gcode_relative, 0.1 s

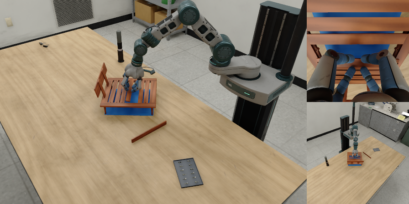R 571 -400 859, 19 -17 -97, 98 5 18, 28, tips 0 -24 154, 24 0 154, 0 22 153, -22 0 153. Base. Camera 1326 658 1746, -52 -60 -61, -75 66 0

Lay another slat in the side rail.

G91 G1 X0.3 Y0.7 Z-0.7 A0.4 B-0.1 C0.0 S12.9
